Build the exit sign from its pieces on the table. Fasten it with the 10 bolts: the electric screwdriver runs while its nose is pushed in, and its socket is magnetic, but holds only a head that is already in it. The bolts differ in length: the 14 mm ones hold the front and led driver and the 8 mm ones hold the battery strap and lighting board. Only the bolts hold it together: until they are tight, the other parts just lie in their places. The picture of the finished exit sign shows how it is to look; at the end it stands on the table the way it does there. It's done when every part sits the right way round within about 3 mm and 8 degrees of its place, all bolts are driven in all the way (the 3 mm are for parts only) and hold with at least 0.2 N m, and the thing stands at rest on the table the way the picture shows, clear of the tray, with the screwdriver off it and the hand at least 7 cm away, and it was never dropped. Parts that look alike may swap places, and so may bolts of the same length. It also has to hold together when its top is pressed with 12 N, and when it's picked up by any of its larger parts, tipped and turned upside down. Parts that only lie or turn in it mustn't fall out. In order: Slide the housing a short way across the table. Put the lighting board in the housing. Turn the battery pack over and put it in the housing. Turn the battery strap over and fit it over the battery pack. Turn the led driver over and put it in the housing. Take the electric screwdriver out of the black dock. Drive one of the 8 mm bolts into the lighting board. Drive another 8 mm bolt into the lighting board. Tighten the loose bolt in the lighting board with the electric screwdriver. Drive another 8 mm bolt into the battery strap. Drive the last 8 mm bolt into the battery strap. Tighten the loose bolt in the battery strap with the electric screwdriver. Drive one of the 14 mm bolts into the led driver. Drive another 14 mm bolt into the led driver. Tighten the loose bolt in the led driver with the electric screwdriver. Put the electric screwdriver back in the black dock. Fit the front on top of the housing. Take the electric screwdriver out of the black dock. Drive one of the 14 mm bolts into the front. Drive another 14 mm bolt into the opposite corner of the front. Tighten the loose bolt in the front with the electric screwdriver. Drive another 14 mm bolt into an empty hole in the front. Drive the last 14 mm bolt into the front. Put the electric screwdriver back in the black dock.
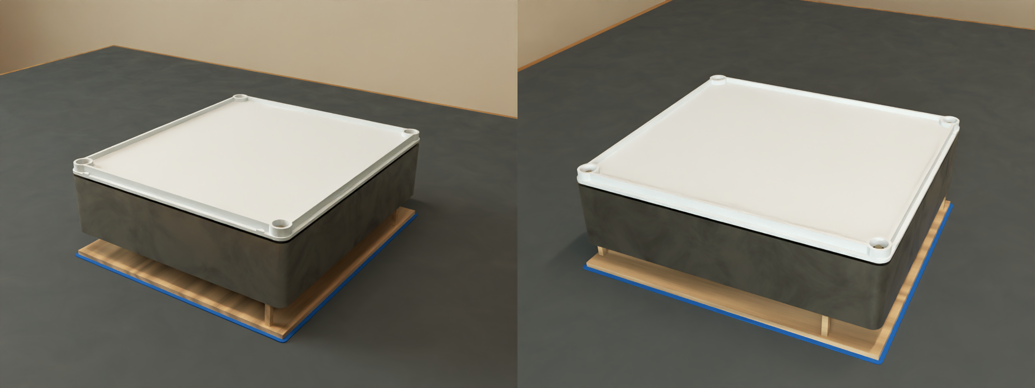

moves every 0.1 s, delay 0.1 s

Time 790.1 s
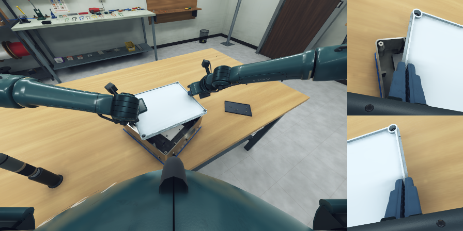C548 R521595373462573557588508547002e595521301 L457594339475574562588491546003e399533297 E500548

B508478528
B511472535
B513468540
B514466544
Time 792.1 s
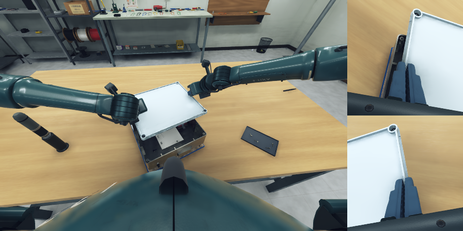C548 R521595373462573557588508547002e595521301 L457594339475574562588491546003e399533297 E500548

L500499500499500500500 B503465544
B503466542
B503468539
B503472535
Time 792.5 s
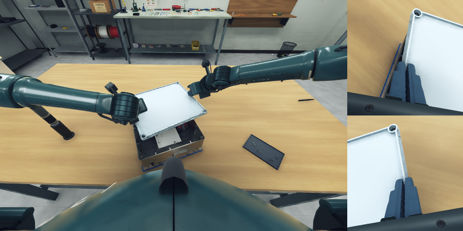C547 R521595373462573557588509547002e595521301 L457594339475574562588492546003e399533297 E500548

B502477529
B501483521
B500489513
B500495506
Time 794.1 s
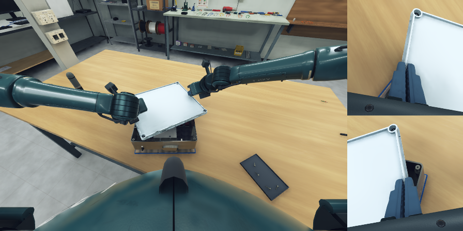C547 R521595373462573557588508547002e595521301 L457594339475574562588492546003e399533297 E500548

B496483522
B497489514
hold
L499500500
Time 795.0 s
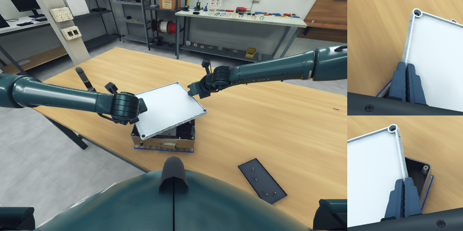C548 R521595373462573557588509547002e595521301 L457594339475575562588492546003e399533297 E500548

hold
hold
hold
R500499500
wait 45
R501501499 L501501499
R502503499 L502503499
R504505499 L504505497
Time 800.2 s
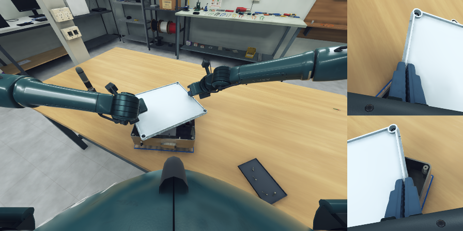C548 R521595373463573557588508547002e595521301 L457595339475575562588492546003e399533297 E500548

R505506499 L504508496
R505509498 L504510496
R505511498 L503511497
R504511499 L502511498
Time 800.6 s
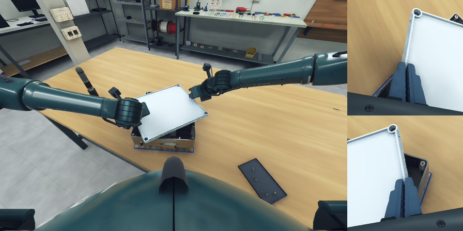C548 R522599372462573557588509547002e596524300 L459598338475575562588492546003e400535298 E500548

R503509499 L501510499
R502506500 L500507499
R502504500 L500505499
R501503500 L500504499
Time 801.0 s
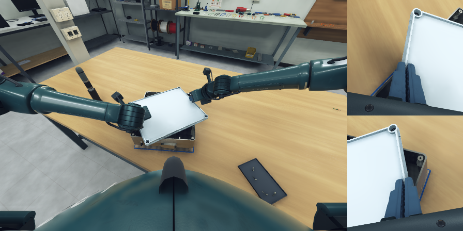C548 R523602371462573557588509547002e597527300 L459602337475575562588492546003e402538299 E500548

R501502500 L500503499
hold
L500501499
R501501500
hold
hold
L499501499499500500500
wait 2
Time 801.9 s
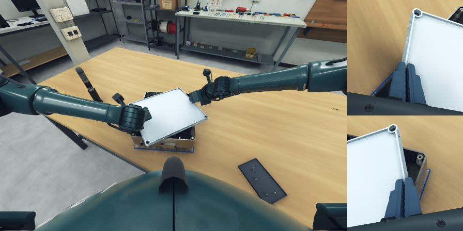C547 R523603372462573557588508547002e597528301 L459603338475575562588492546003e402539299 E500548

hold
hold
hold
hold
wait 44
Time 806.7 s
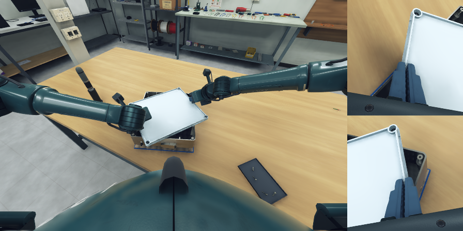C547 R523603372462573557588508547002e597528301 L459603338475575561588492546003e402539299 E500548

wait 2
R501501500500500500514 L499502500500500500514
R501501500500500500510 L499502500500500500510
hold
L500501500
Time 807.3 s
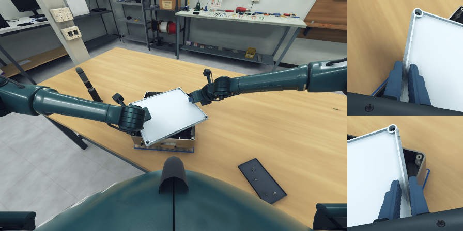C547 R524603372462573557588508547012e597528301 L459604337474575562588492546013e402539299 E500548

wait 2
L501500500
R499498500 L501498500
R499494500 L501495500
R499488500e498487499 L500488500
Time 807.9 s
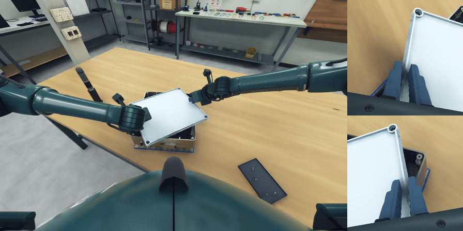C547 R523603371462573557588508547012e597528300 L459603337475575561588492546013e402539299 E500548

R500483499500499498500 L501483501499501500500e498487499
R498478494499496495500e501484497 L502479505497505502500
R496477488499491492506 L504479510494509504505
R495482481498485487500 L506480516490514505500
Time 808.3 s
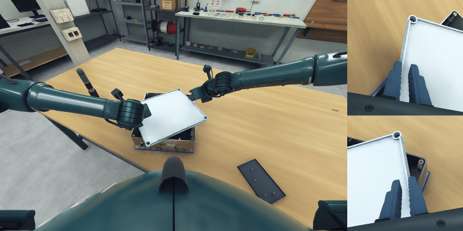C547 R523598371463574556587506549012e597523300 L460598338476575561590494544013e401536299 E500548

R492481476499480483508 L508479523487520506507
R488488467498474478500 L510485529484526508500
R486493462497470476507 L513491533482531509507e510484504
R487496461495467476500 L514493536481535508500
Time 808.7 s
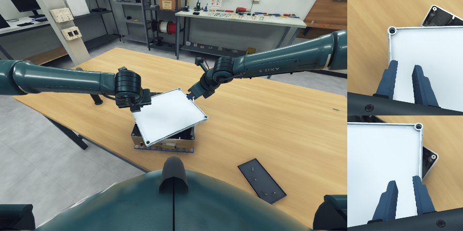C547 R520590360468583545569488571025e594513299 L463590347484584552598508518024e401528298 E500548

R487496460494465477506 L514493537482537507507
R487494461493463479500 L514493537483538505500
R487493462492462480507 L513494535484539503506
R487493464491463483500 L514492533486538501500
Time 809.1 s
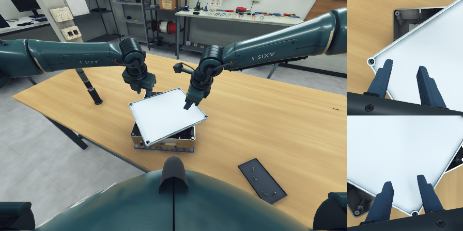C547 R514587344481595525520479596038e587506300 L469586362497595533592516464039e409525302 E500548

R487494466490466486505 L514492530488536500505
R490496471491471489500 L512493525491531499500
R493497477492477492500 L508495520493525499500
R495498483494483494500 L504496515496517499500
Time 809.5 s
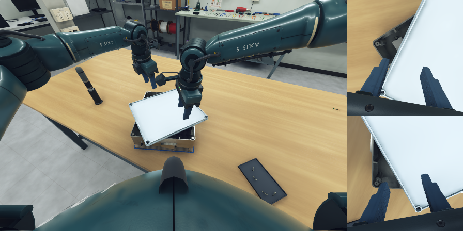C547 R509584330494600506469493595050e579505302 L474583375509599513562505422050e424528308 E500548

R497499489496489497500 L502498510498511499500
L500500505499505499500
hold
R500500500
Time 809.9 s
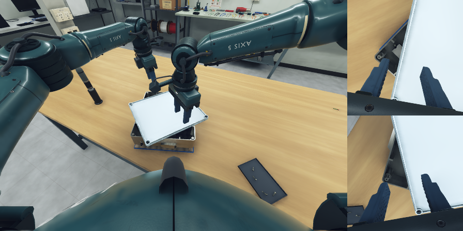C547 R508584324499600499453500588050e576506303 L476582379512599506547500412050e432529310 E500548

hold
hold
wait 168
R501501501500500499497 L499502499500500501497
R505505503501500498507 L495506498499500502507
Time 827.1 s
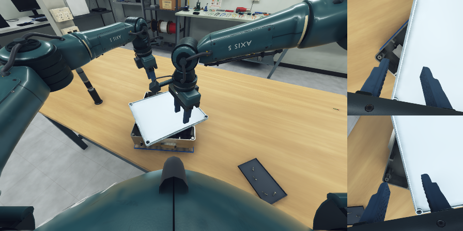C547 R508584324499600499453500588050e576506303 L476582379512599506547500412050e432529310 E500548

R511511507502500496485 L489514495499500502485
R519520511503500494500 L482522491498500504500
R523526515504499493473e499505502 L477528489497500505472
R525528516504499492500 L476530489496500506500
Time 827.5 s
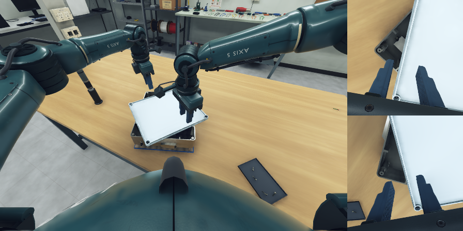C547 R514590328506600502453501588031e576507304 L470589377508600504547500412032e429531310 E500548

R523524514504500493488 L478528490497500505487
R517517510503500494500 L484522492498500504500
R511510507502500496500 L490514494498500502500
R506505503 L496506497
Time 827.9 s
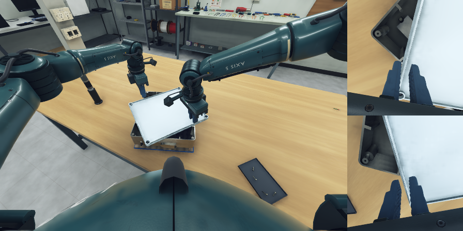C547 R522599333515599507453501588014e576510305 L462599373501600500547500412014e423535309 E500548

R502502501501500500500
R500500500 L500500500
hold
hold
hold
